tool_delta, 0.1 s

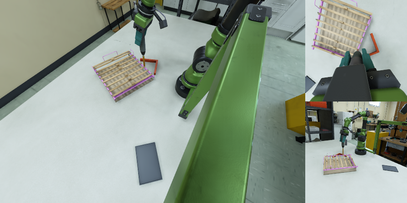R -65 305 520, -30 95 12, 38 0 93, 35. Camera 528, 0 88 47, 100 0 0

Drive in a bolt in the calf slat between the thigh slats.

R499500504500500500465
